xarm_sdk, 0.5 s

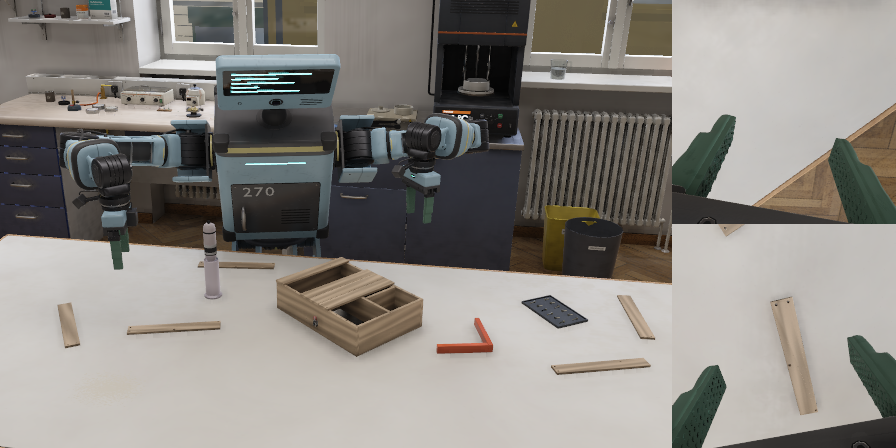R 549 -374 963, 0 1 -100, -100 -2 0, 90. L 400 369 990, -1 0 -100, -94 -35 1, 70. Base. Camera 2113 -38 1643, -93 10 -37, 11 99 1
right.set_servo_cartesian([548.8, -374.5, 963.3, 179.9, 0.3, -88.7])
right.set_gripper_position(699)
left.set_servo_cartesian([399.8, 369.1, 989.8, 179.5, 0.0, -69.8])
left.set_gripper_position(539)
base.move(0.0, 0.0, 0.0)

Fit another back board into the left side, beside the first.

right.set_servo_cartesian([549.3, -339.3, 887.8, 179.9, 0.3, -88.7])
right.set_gripper_position(555)
left.set_servo_cartesian([399.9, 369.1, 989.7, 179.5, 0.0, -69.7])
base.move(-0.1, 0.1, 0.0)
